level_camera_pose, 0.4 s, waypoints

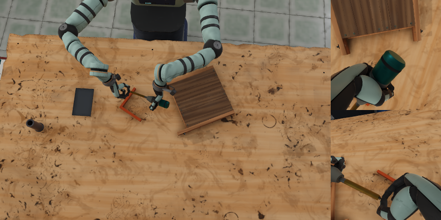R -165 1345 439, 76 61 21, -26 58 -77, 0, tips 15 32 90, 16 42 92, 5 36 58. L -55 1321 349, -48 37 -79, -19 -93 -32, 0, tips 13 -36 102, 19 -42 104, 4 -35 99. Base. Camera 1466, 1 97 25, 100 -1 0
R459836360576561521474558423000t500500500i500500500m500500500 L486830337452537421481407468000t500500500i500500500m500500500 B500500500

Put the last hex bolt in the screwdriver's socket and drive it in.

R459837360576562521474558423000t500501499i501498498 Lt496482491i498507497m498513489
